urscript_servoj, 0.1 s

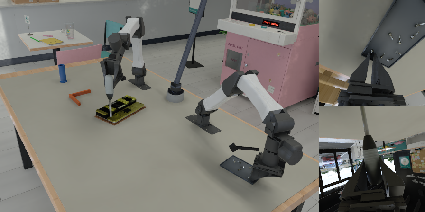R joints 43 12 93 16 90 -1, 436 49 198, 63 58 -51, -68 73 -1, 37. L joints -77 45 65 69 90 42, 187 706 15, 0 -1 -100, -88 -48 0, 11. Camera 965 1171 723, -52 -72 -45, -82 58 3
servoj([0.7506, 0.2022, 1.6219, 0.2823, 1.5732, -0.0089]) # right
rq_move(128) # right
servoj([-1.3386, 0.7933, 1.1416, 1.2112, 1.5673, 0.7305]) # left
rq_move(218) # left

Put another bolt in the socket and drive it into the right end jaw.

servoj([0.7507, 0.2039, 1.6218, 0.2781, 1.5732, -0.0090]) # right
rq_move(162) # right
rq_move(217) # left
